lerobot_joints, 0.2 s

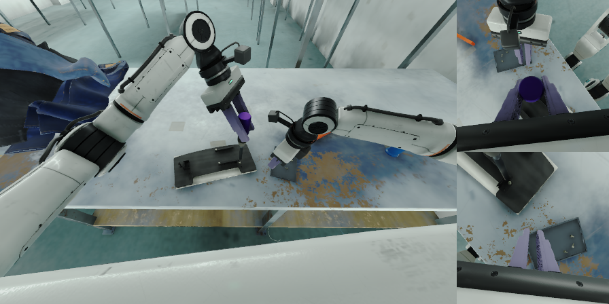R joints 67 56 -79 122 67 -80 24, 417 -202 58, 17 9 -98, 65 -76 5, 15. L joints 69 1 -50 72 82 -102 -56, 450 -95 197, -25 -43 -87, -87 50 0, 37. Torso joints 328. Base. Head -6 54. Camera 143 -8 528, 59 -6 -81, -10 -99 0
{"right_j1.pos": 66.6, "right_j2.pos": 55.9, "right_j3.pos": -79.3, "right_j4.pos": 121.6, "right_j5.pos": 67.4, "right_j6.pos": -80.4, "right_j7.pos": 24.4, "right_grip.pos": 12, "left_j1.pos": 69.0, "left_j2.pos": 0.7, "left_j3.pos": -50.1, "left_j4.pos": 72.3, "left_j5.pos": 81.5, "left_j6.pos": -102.2, "left_j7.pos": -55.6, "left_grip.pos": 29, "t1.pos": 328.5, "forward.pos": 0.0, "left.pos": 0.0, "turn_left.pos": 0.0, "pan.pos": -6.0, "tilt.pos": 54.0}

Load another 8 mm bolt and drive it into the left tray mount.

{"right_j1.pos": 69.0, "right_j2.pos": 55.5, "right_j3.pos": -80.2, "right_j4.pos": 113.0, "right_j5.pos": 74.8, "right_j6.pos": -85.1, "right_j7.pos": 6.0, "right_grip.pos": 12, "left_j1.pos": 69.1, "left_j2.pos": 0.7, "left_j3.pos": -50.0, "left_j4.pos": 72.3, "left_j5.pos": 81.6, "left_j6.pos": -102.3, "left_j7.pos": -55.5, "left_grip.pos": 1, "t1.pos": 328.6, "forward.pos": 0.0, "left.pos": 0.0, "turn_left.pos": 0.0, "pan.pos": -6.0, "tilt.pos": 54.0}
